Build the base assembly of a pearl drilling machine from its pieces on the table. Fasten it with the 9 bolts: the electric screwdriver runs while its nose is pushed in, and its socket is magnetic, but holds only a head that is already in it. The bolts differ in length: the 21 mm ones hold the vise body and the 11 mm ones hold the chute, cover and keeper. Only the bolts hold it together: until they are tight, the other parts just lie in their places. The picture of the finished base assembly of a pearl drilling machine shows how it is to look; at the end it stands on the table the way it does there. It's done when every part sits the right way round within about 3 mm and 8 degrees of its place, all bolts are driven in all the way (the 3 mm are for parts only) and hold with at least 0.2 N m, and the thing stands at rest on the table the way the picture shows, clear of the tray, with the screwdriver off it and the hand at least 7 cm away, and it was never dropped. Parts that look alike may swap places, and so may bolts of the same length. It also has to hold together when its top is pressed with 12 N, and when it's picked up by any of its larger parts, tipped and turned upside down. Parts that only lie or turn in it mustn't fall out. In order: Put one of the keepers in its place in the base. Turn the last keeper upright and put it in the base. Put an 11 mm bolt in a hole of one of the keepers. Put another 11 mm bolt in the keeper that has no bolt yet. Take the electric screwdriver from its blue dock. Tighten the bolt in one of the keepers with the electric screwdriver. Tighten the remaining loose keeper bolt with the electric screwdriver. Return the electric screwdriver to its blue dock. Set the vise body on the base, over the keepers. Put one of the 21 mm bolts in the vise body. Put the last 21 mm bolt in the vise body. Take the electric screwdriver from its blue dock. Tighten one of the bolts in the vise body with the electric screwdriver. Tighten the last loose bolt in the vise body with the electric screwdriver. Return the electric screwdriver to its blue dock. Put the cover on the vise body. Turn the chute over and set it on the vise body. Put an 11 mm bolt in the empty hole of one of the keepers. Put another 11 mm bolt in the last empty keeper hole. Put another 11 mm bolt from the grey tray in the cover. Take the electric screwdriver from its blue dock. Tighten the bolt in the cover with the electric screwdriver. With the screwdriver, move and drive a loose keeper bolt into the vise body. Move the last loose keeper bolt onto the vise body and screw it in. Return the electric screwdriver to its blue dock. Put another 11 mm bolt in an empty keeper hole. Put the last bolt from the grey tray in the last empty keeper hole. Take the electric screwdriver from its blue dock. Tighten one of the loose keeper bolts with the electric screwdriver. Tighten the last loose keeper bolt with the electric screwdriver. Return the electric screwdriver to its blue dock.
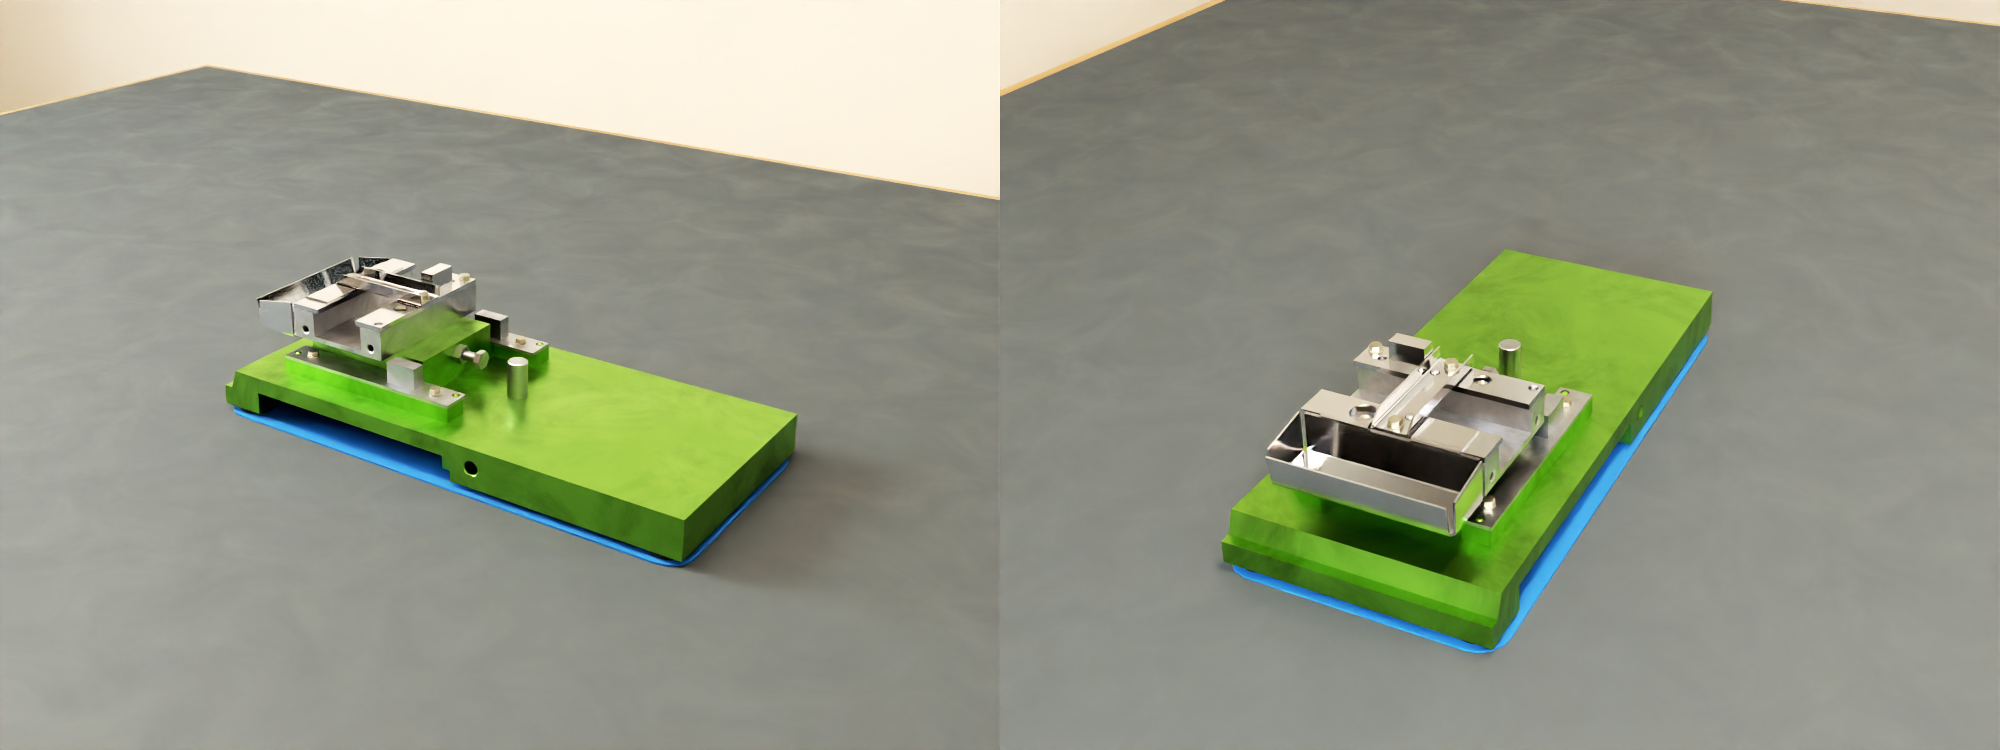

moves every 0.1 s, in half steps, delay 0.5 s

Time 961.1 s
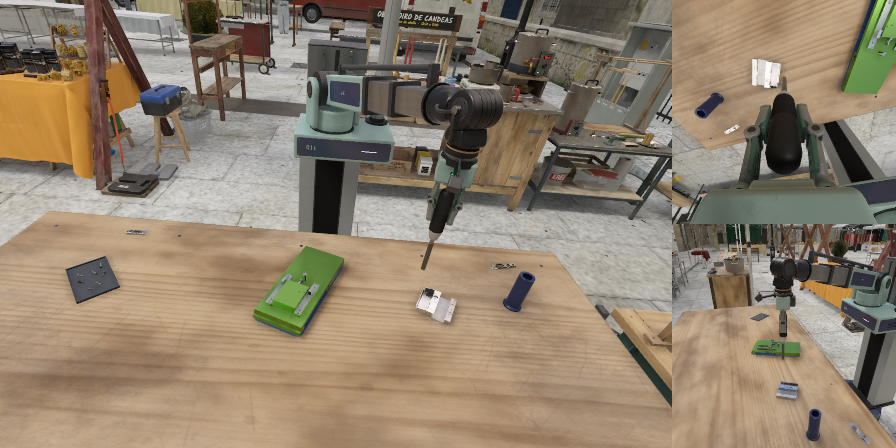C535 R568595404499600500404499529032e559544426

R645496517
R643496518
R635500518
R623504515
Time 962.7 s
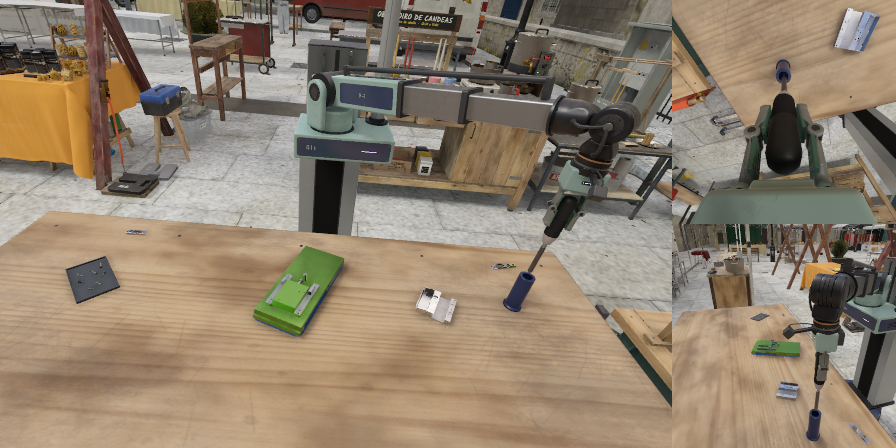C535 R637599410499600500404499529032e621546428

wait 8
R500508500
R502520500
R502546498
R502570498
R500594498
R500608498
R500604500
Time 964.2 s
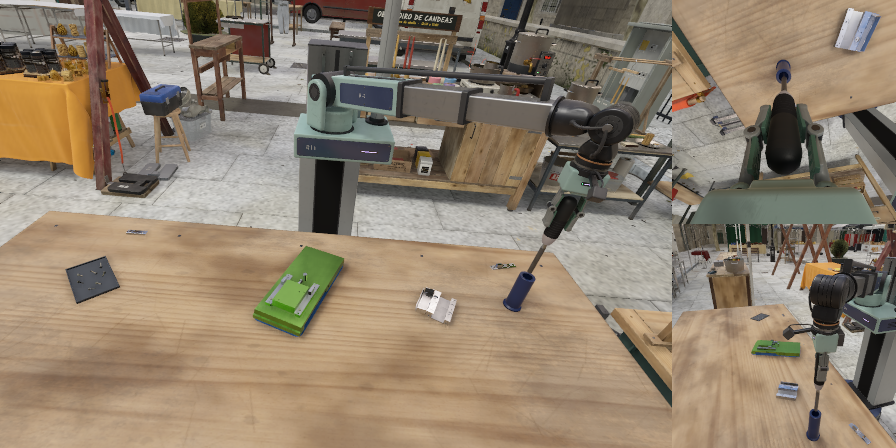C535 R637599410499600500404499529032e621546428

R500594500
R500572500
R498554500
R498532500
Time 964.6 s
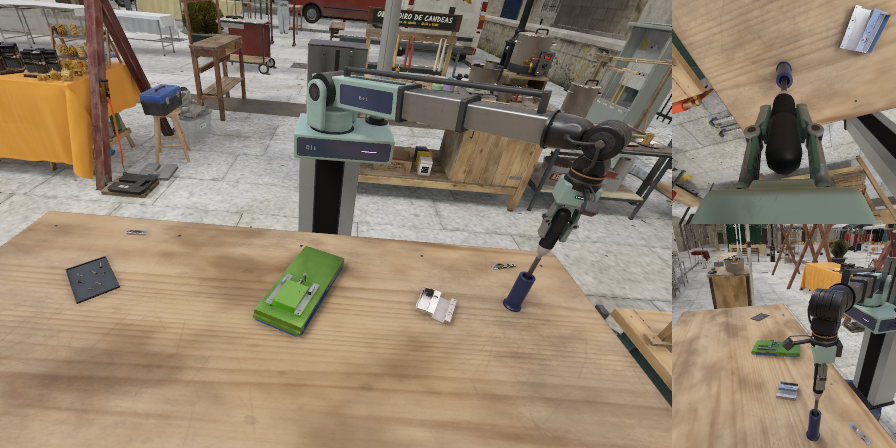C535 R637609410499600500404499529032e621555428

hold
hold
hold
hold
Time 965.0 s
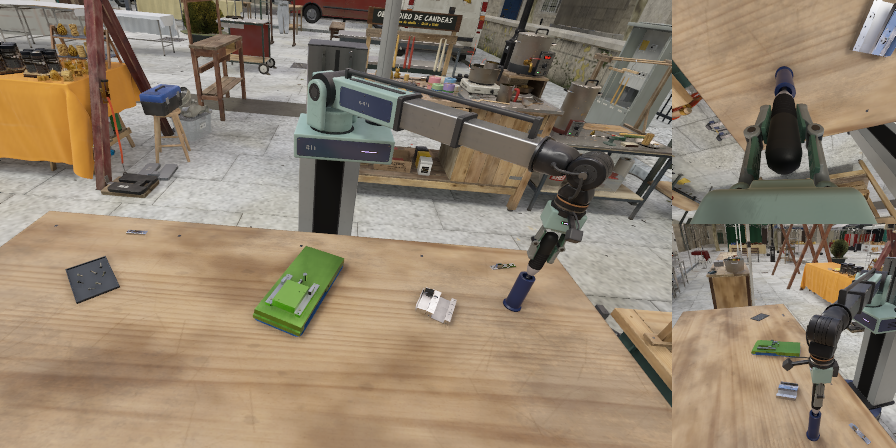C535 R637625410499600500404499529032e621569428

hold
hold
hold
hold
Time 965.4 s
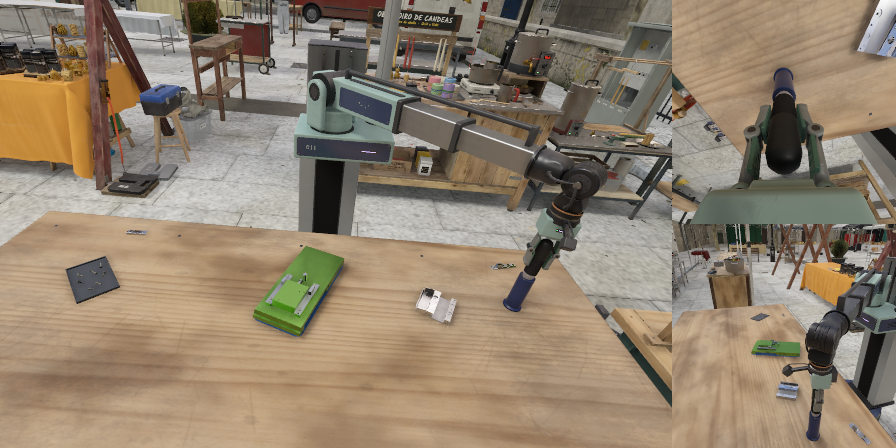C535 R637629410499600501404499529032e621572428

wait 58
R502502496498500498524
hold
hold
hold
R500498502
R500490502
R500478502
R500456502
R500436500
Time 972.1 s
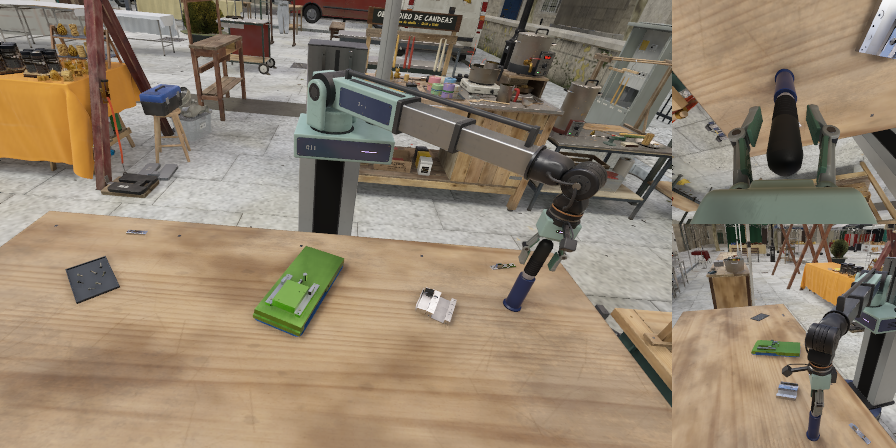C535 R637629410500600500404500529056e620573428

R500410500
R496388498
R477388491500502500500
R451406481500504502500
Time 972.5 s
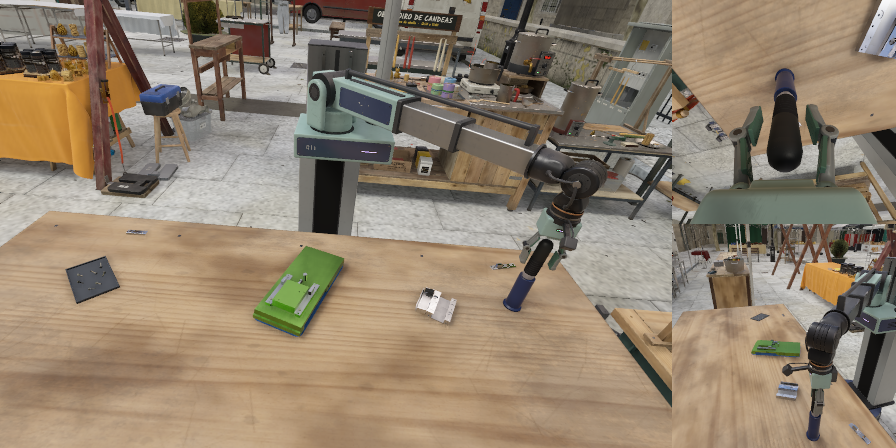C535 R637628410500600500404500529056e620571428

R420450471500506502500
R394498464500508500500
R382540461500510500500
R382566463500510500471
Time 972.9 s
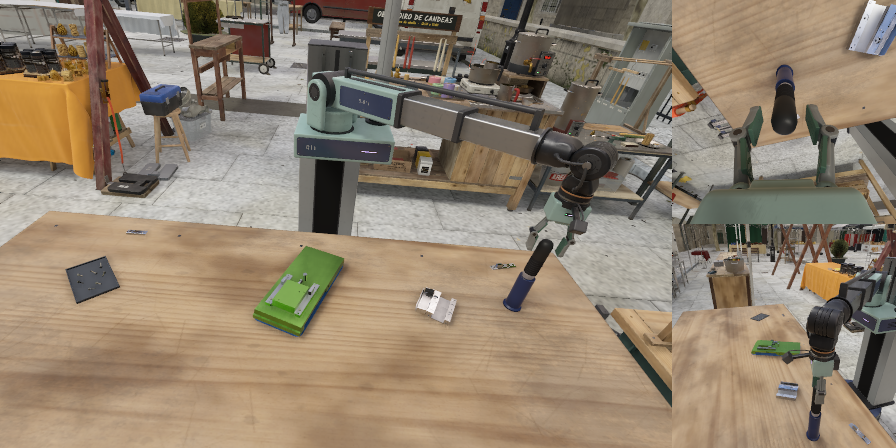C535 R637615410500600500404500529056e620561428

R390582463500512500500
R396592464500512500500
R402600464500512500500
R410606465500512500500
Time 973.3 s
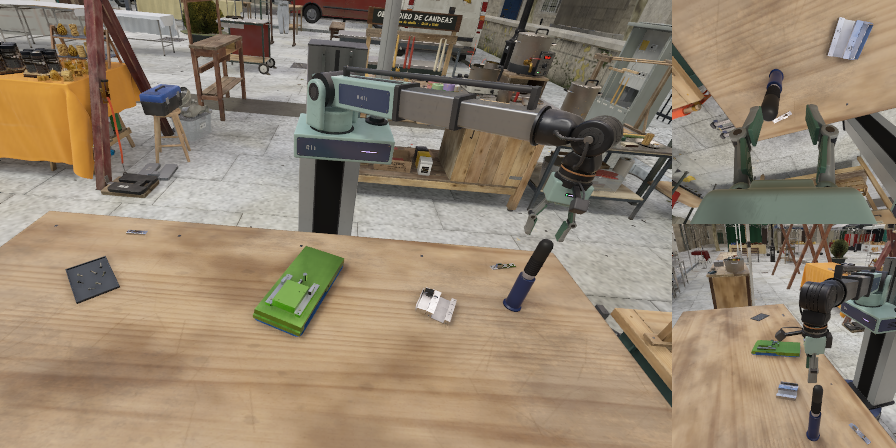C535 R627605406499600500405499532056e611551425

R418610469500512502500
R422614471500512502500
R429612478500510502500
R439606480500508500500
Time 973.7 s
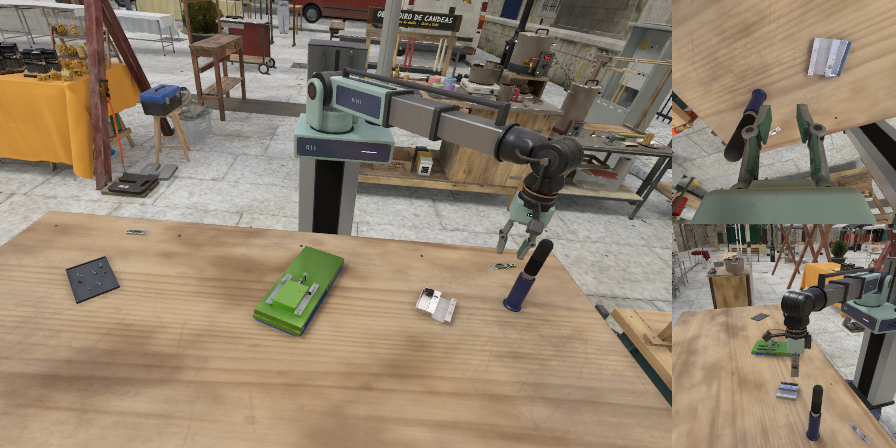C535 R609616400500600500407500537025e595561421

R453592485500506500500
R465580488500506500500
R477562491
R482546493
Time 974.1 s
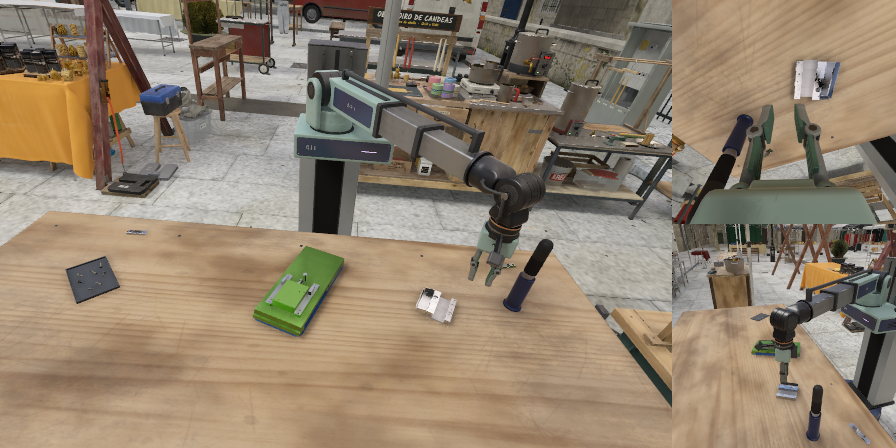C535 R595633395500600500410499543027e583576416

R490530495
hold
hold
hold
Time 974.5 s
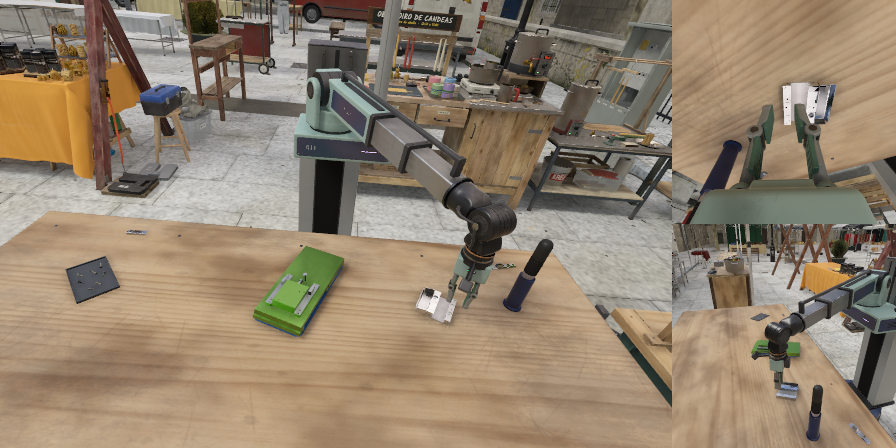C535 R586649392500600501412499547027e576590414

hold
R500500500
hold
hold
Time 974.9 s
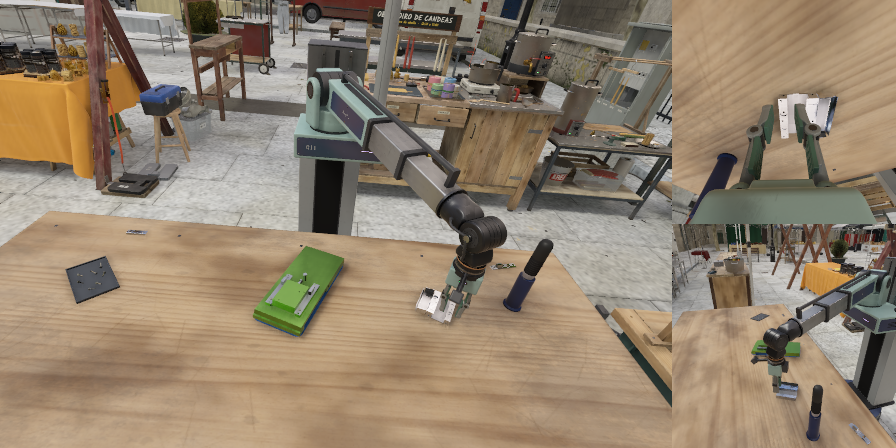C535 R584655391499600501412499548027e574595413

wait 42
R502502504
R507508510
R515516523500500502500
R524524537
R525532544500498504500
R522538539
R514540527
R507536516
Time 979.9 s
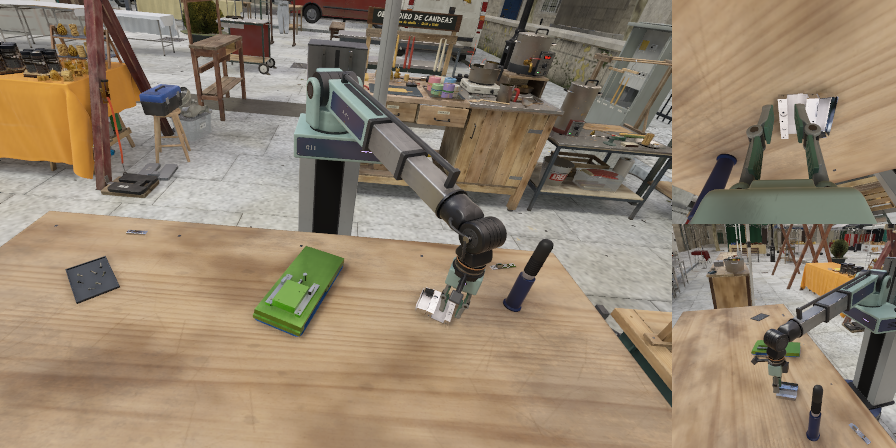C535 R584656392499600501412499548027e574596414

R504528506
R502516502
hold
hold
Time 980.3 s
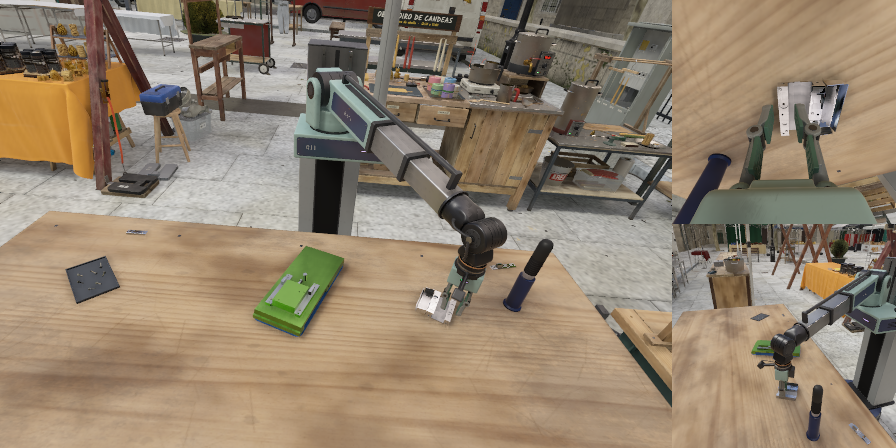C535 R588660398498600500412498547027e578600419

R500500500502500500473
hold
R500500500
hold
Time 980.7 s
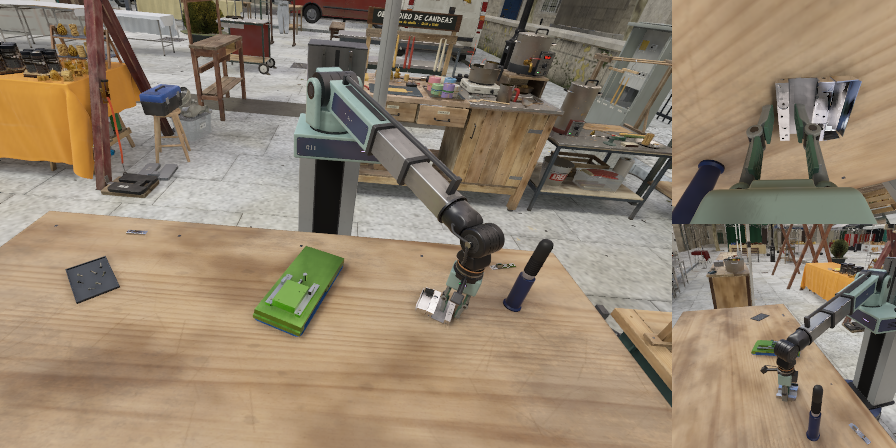C535 R589665400497600500412498547027e579604421

hold
hold
hold
hold
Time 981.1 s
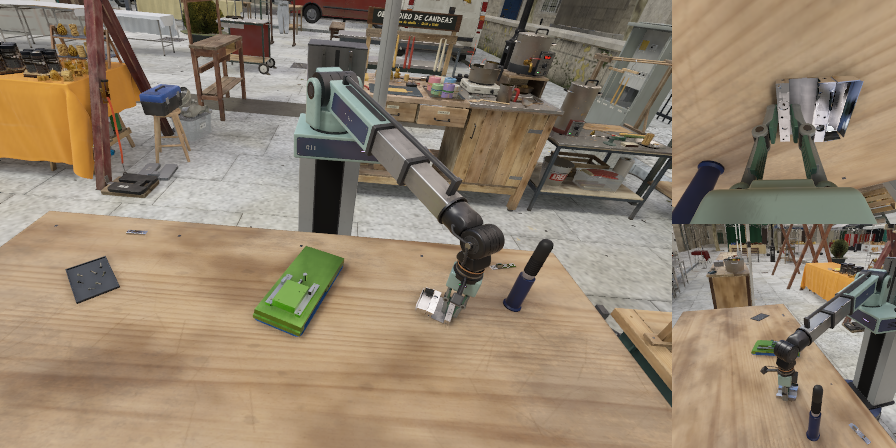C535 R589665400497600501412497547013e579604420

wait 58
R500490500
R498476500
R486456499500494500500
R470438500500486500500
R440432500500474500500
R412434503500464500500
R388442503500454500500
R374450505500446500500
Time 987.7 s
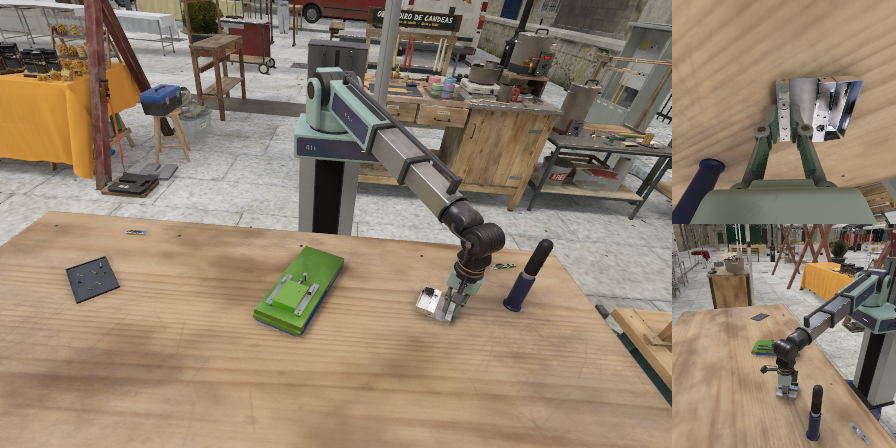C535 R589664400497600501412497547013e579603420

R364458504500438500500
R360462504500432500500
R358470504500428500500
R358474504500426500500
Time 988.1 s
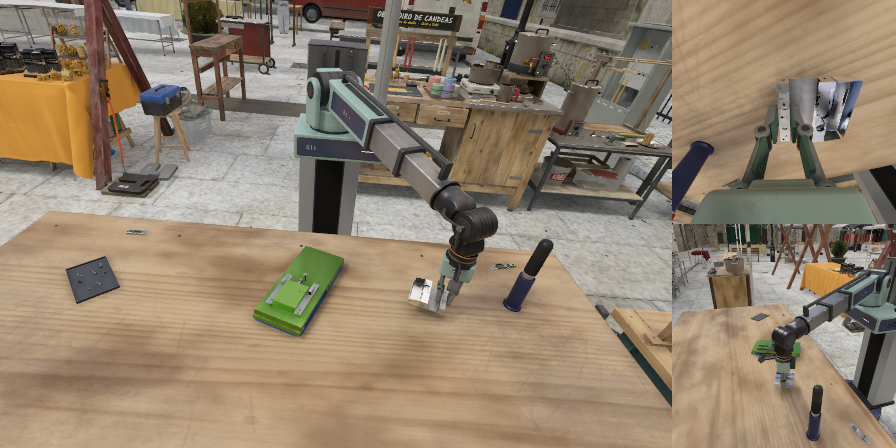C535 R580654400498600501406498534013e572595421

R358478502500424500500
R356480499500422502500
R354484499500422502500
R352488501500424502500
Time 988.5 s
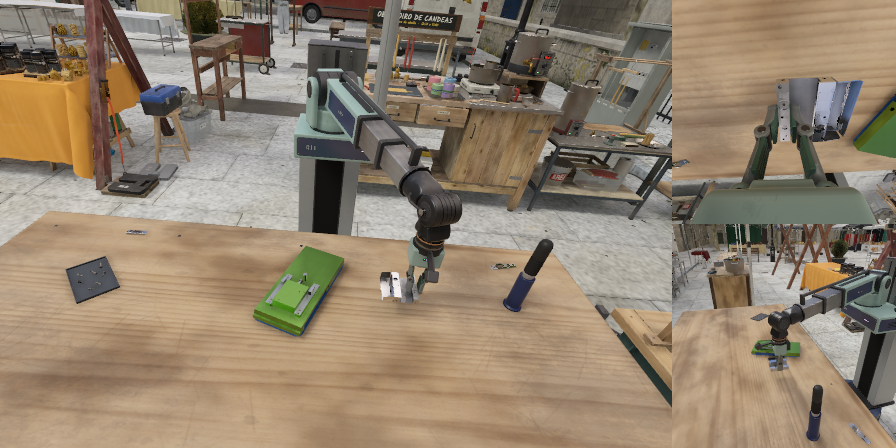C535 R558647401499600500400499501013e553588423

R352492501500426500500
R354494501500428500500
R358498504500434500500
R361502506500440502500
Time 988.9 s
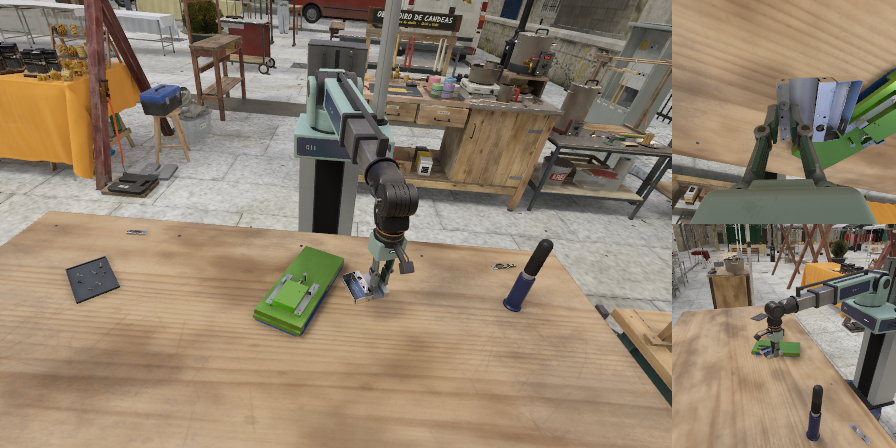C535 R535643401500600499408499460013e533585425

R373508507500450502500
R387514505500458502500
R410522503500468502500
R432528502500476502500
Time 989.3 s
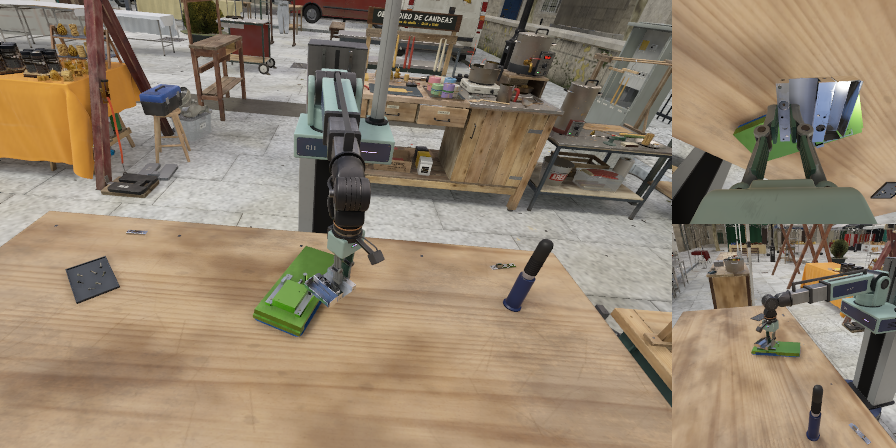C535 R512642401501600499431500427013e513584426

R458532502
R478530501
R492522502
hold
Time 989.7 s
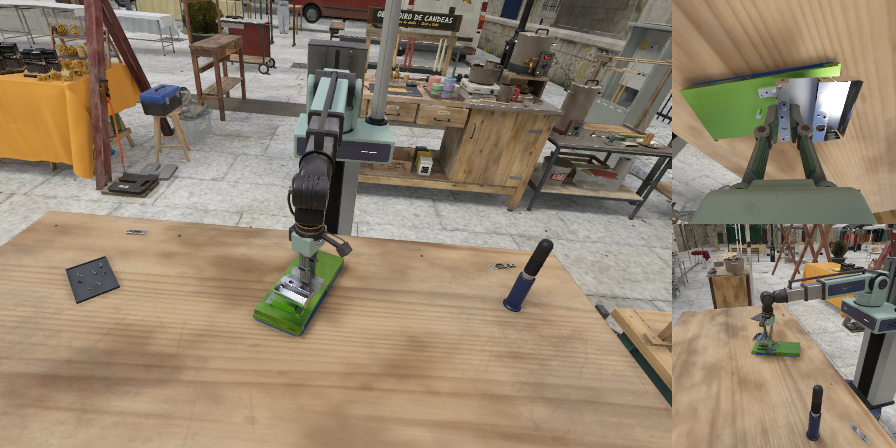C535 R492644402501600500454500411013e496584427

R500502500500500500500
hold
hold
hold
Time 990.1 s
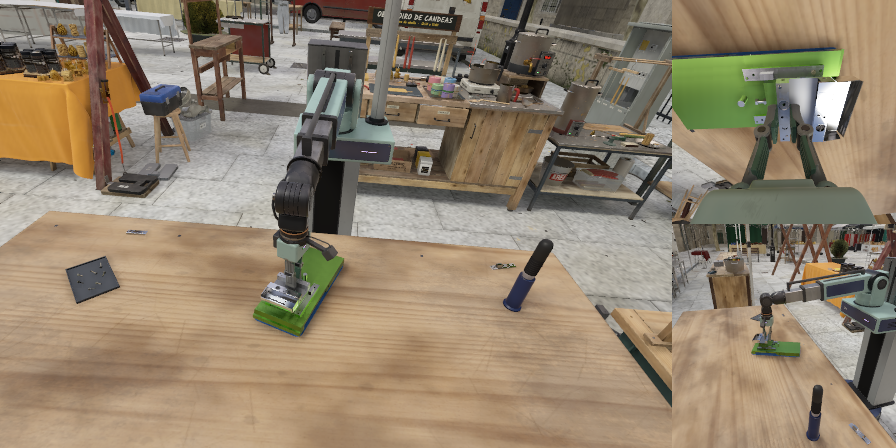C535 R485649403500600500461500408013e489589427

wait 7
R500500500
R500504500
R502512500
R502518500
R502522500
R500518500500498500500
R500512498
hold
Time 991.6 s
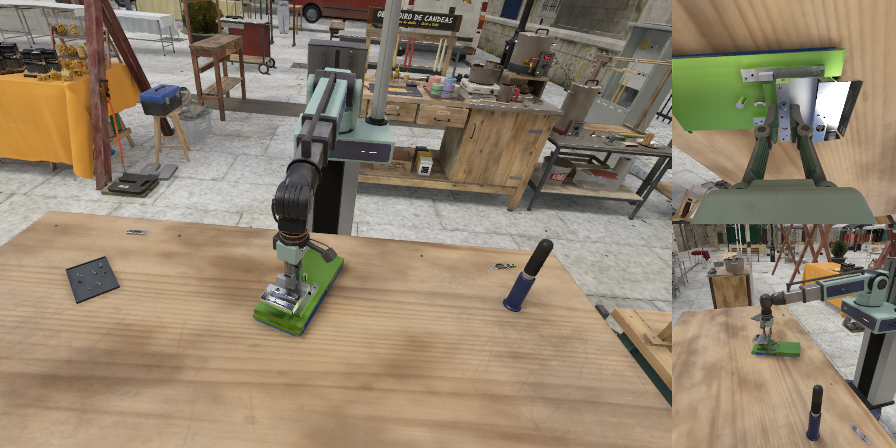C535 R485650403500600500461500408013e488590427

hold
R502504498
R502504500
hold
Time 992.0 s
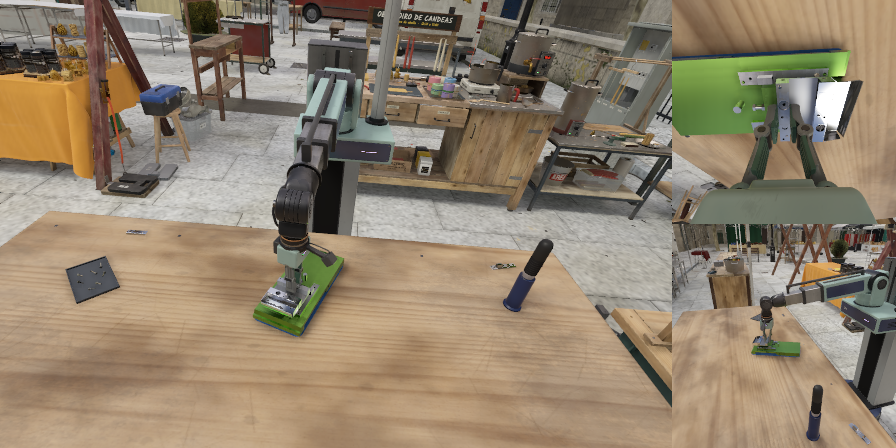C535 R485653403500600500461500408013e489593427

R502502500
R500500502
hold
R498502500
hold
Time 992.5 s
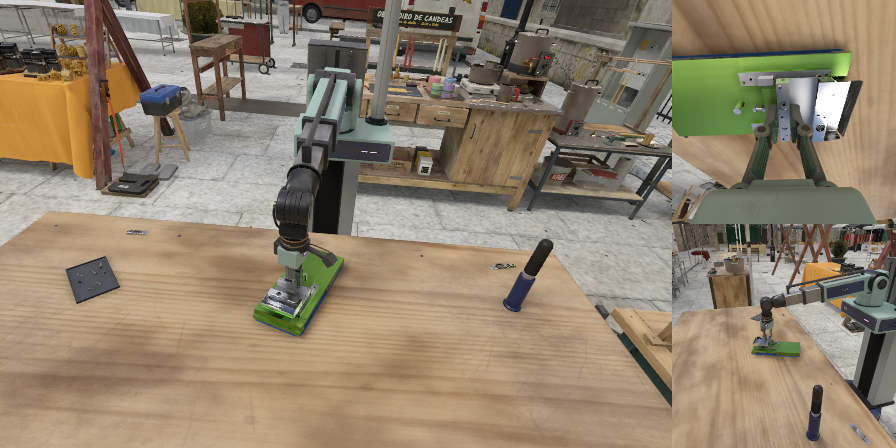C535 R485653403500600500462500408013e489593427

R498502498
R498502496
hold
R500502498
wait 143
R500502500498500502515
R500502500500500500510
hold
R500500500500500500500
hold
R500492500
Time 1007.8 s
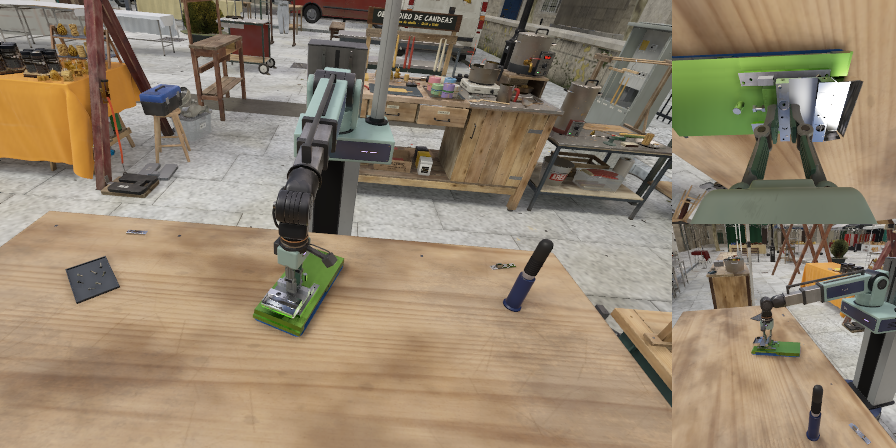C535 R485653403500600500462500408013e489593427

R500480500
R492466500500500502500
R480452501502500504500
R448456505504500508500
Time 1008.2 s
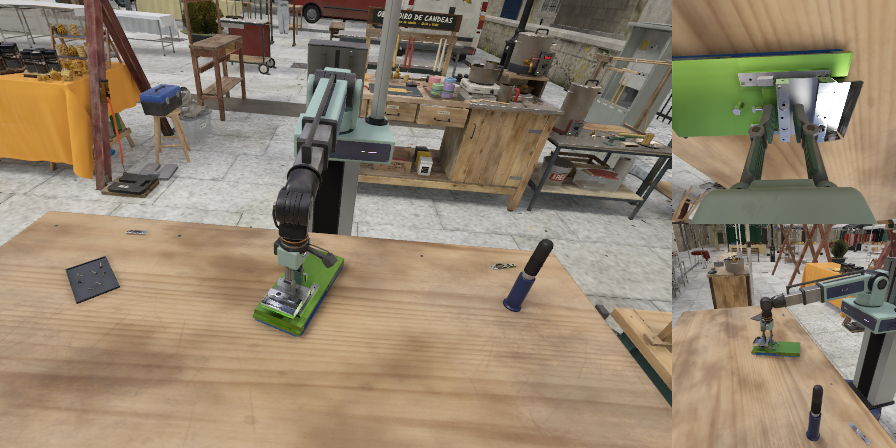C535 R485654403500600500462500408024e489593427

R411470507507502514500
R381490509509502521500
R365504508510502527500
R357512510512502531500
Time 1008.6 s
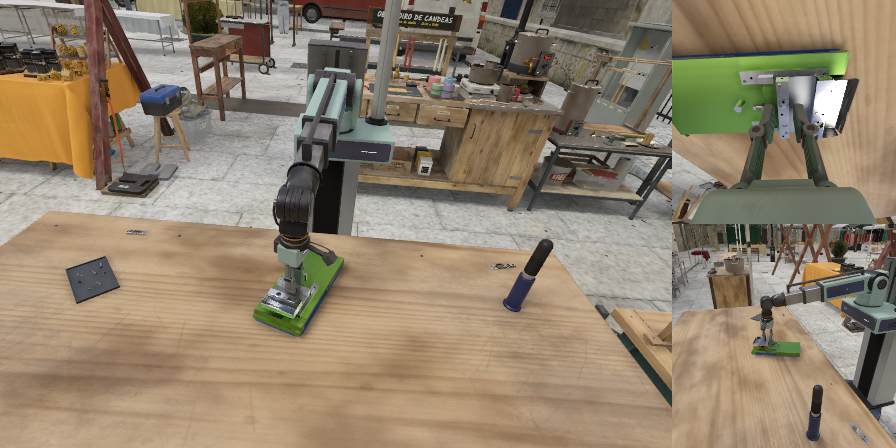C535 R485651403500600499462499408024e489591427

R355516511514502533487
R353518511516502537500
R353518511518502539500
R351520511518502541500
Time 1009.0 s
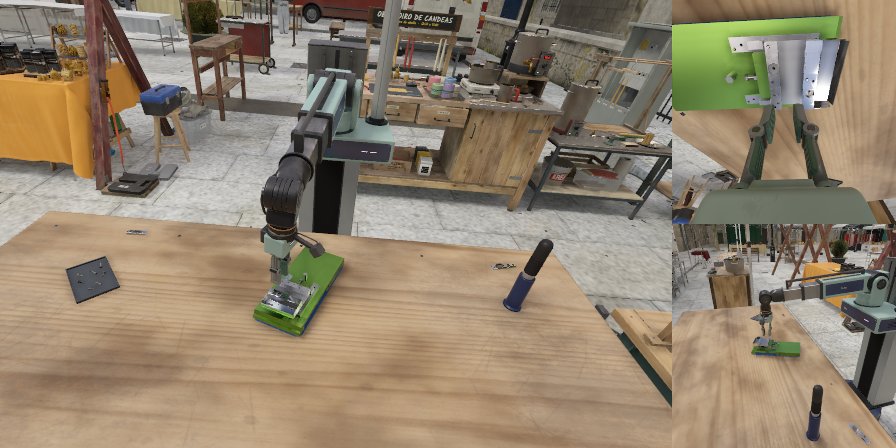C535 R471646404492600503461500408024e480587426

R351522511518504541500
R351524511517504543500
R351524509517504543500
R351522509517502543500
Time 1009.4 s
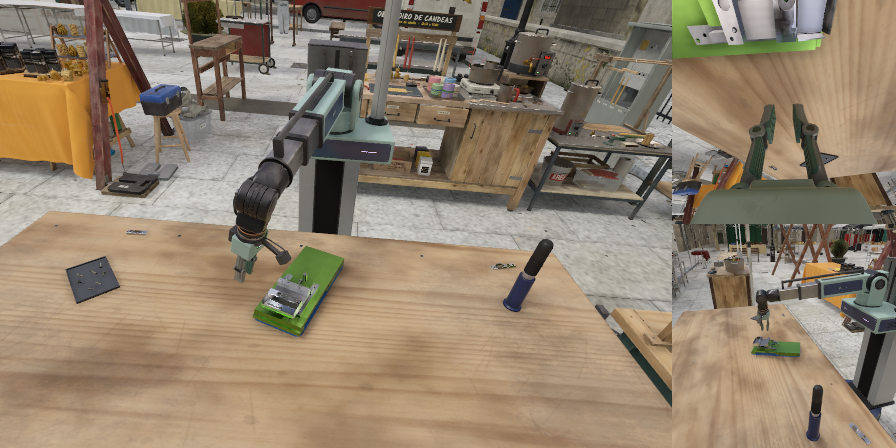C535 R449648405475596511460500408009e468592423

R353522509520502541500
R353522511520502541500
R355524511518502539500
R355524511516502537500
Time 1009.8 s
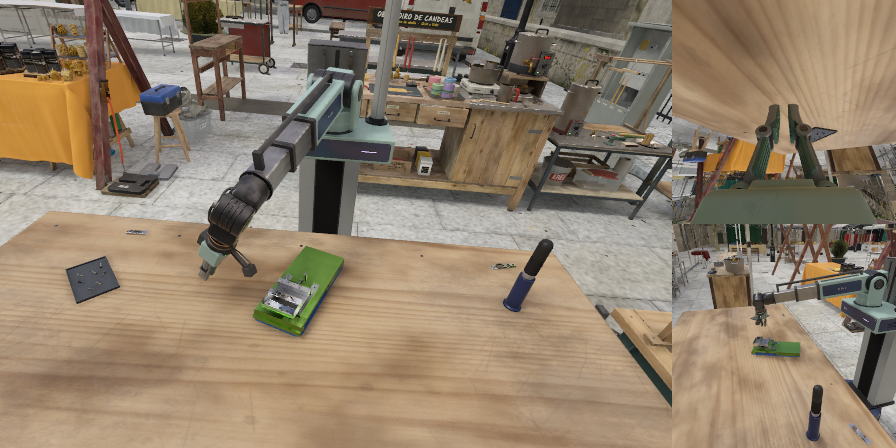C535 R428651407457588519459500409011e460597419

R357524510516502535500
R365522510514502531500
R375518509512502527500
R391516508509500521500
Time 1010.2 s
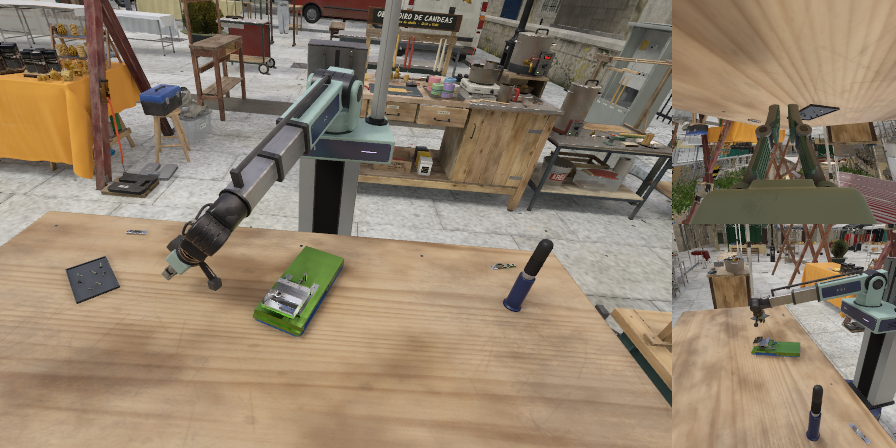C535 R405655409440574528457500410011e448607415

R409512507507500516500
R430512506505500512500
R446508505504500508500
R464506504
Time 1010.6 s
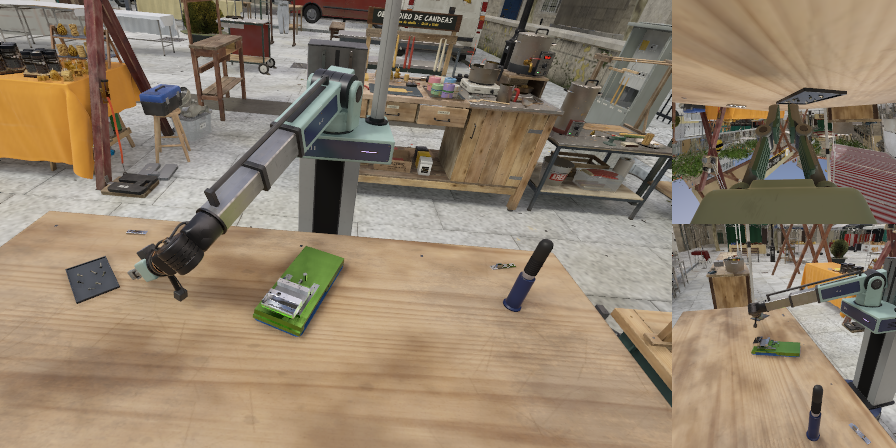C535 R382659411427559535456500410011e434619412

hold
hold
hold
hold
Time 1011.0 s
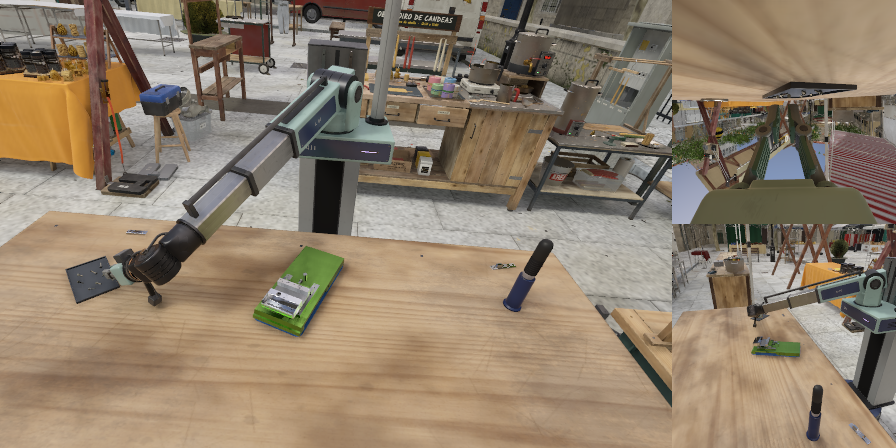C535 R367661412422550538456500410011e422625411

hold
hold
hold
hold
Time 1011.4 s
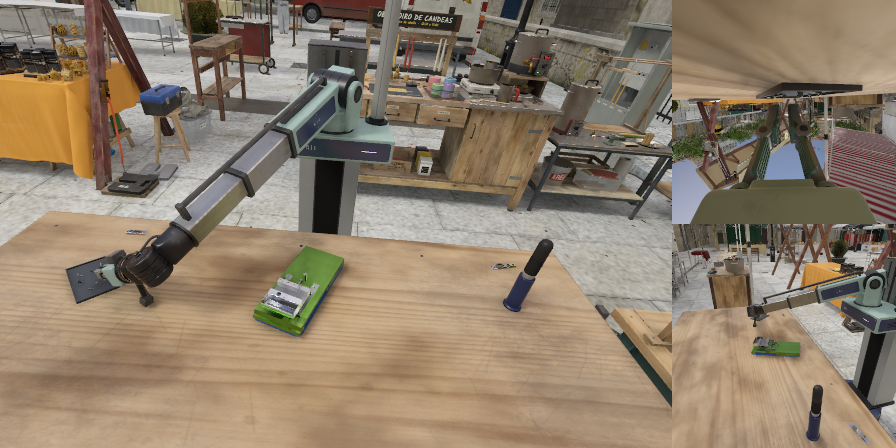C535 R362662413421548539456499410011e419627411

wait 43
R494500502
R486502507
R471504514
R457508521
R451510523
R453514519
R465518516
R480520507
R492516504
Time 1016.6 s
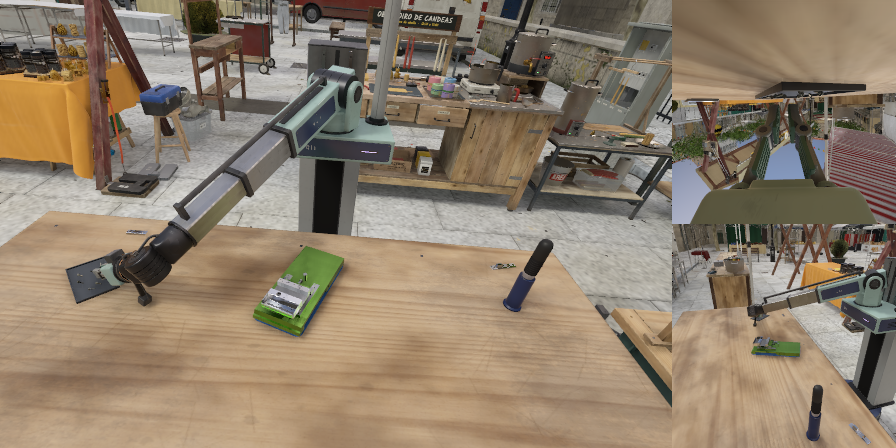C535 R360662414421548539456499410011e417627412

R496510500
hold
hold
R500504500500500500489
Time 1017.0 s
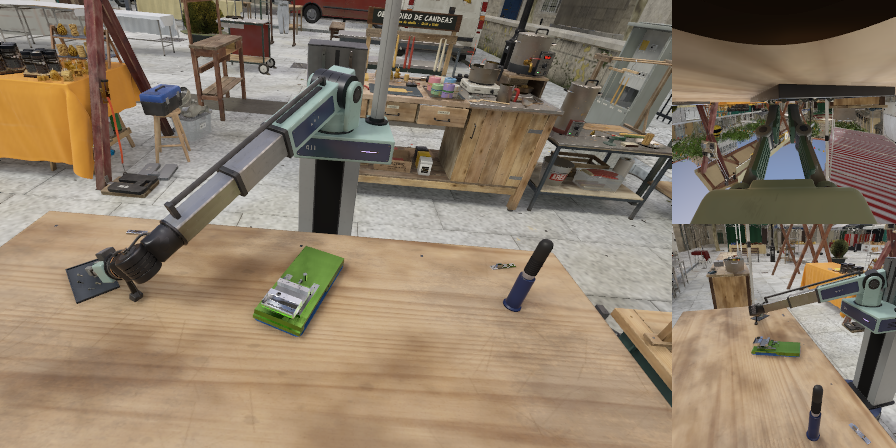C535 R353664417421548539456500410011e411629414

hold
hold
hold
R498504500
hold
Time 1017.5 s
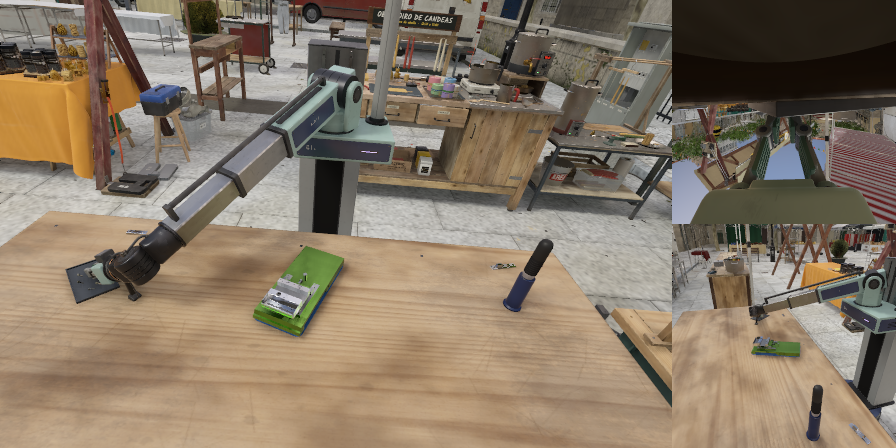C535 R352666417421548539456499410011e410631415

hold
hold
hold
hold
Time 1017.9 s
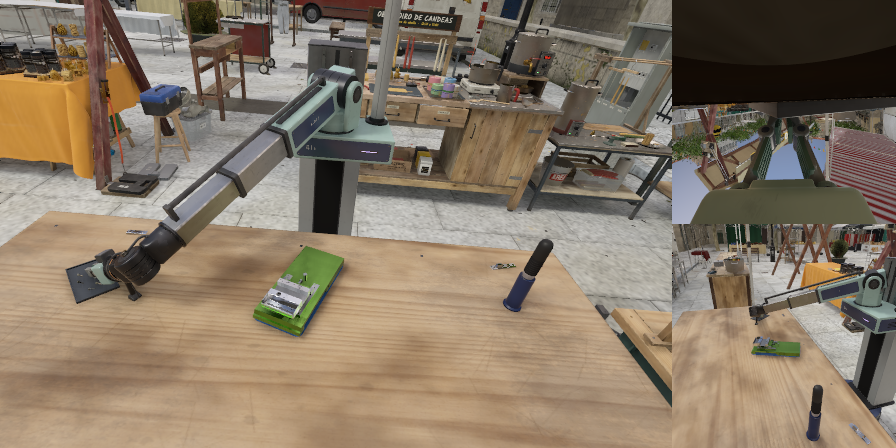C535 R352666417421548539456499410006e410631415

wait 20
R500494500
R500482500
R510462497498496496500
R523444491496490492500
R549434485495482486500
R577432483491476477500
R603438478490468471500
R622444473488462465500
R630452470490456459500
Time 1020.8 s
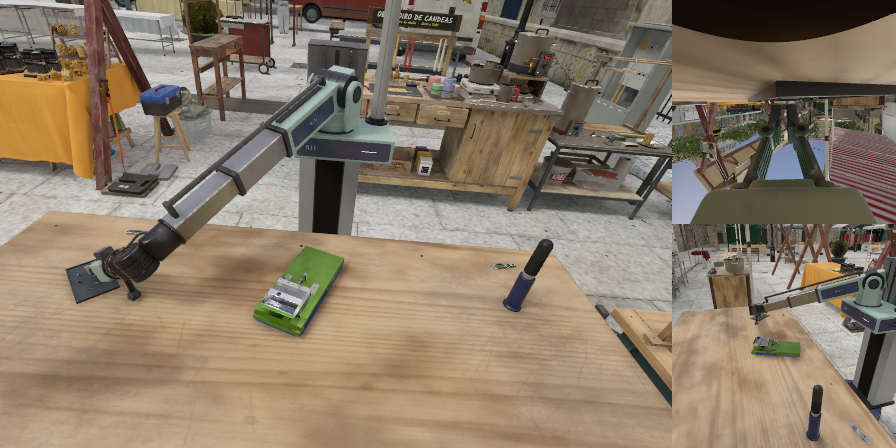C535 R353661417421549537457499410006e411626415

R634460468493454455500
R638466468495450452500
R642472466497448448500
R646476467501446446500
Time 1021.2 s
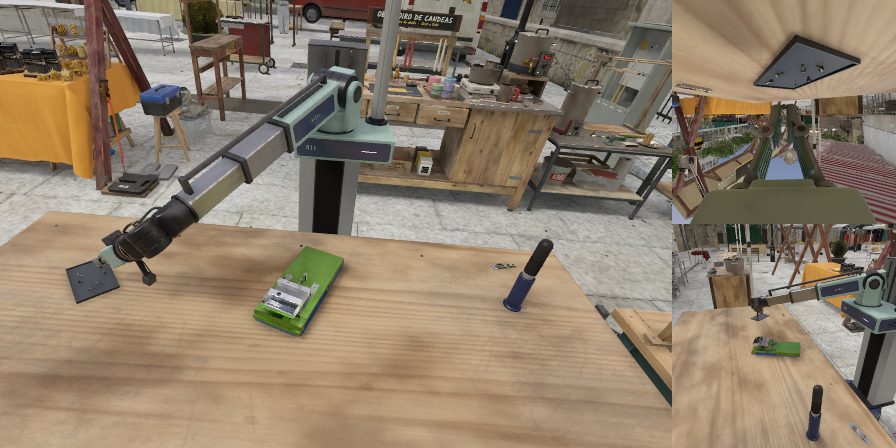C535 R365652414424559525469500405006e419614419

R646478467503444444500
R646480469509444444500
R646480471513442443500
R648484469517442445500
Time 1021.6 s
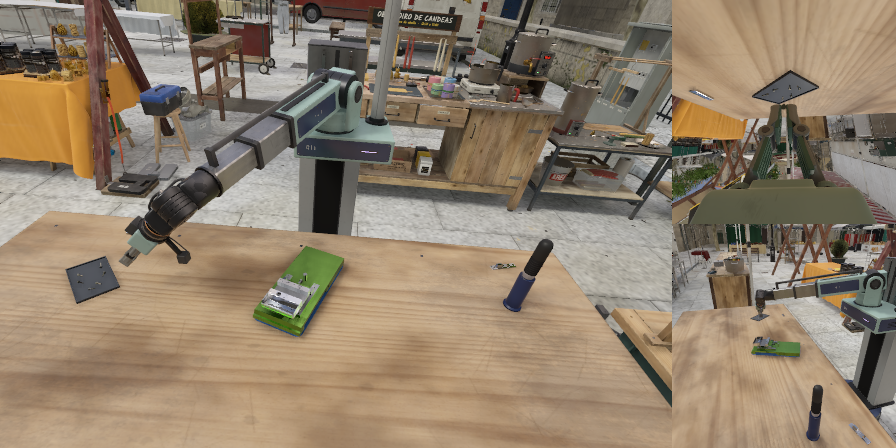C535 R386645409436577504494500400006e432599427

R648486469521444447500
R652490467525444449500
R654490469529446452500
R652492471531448456500
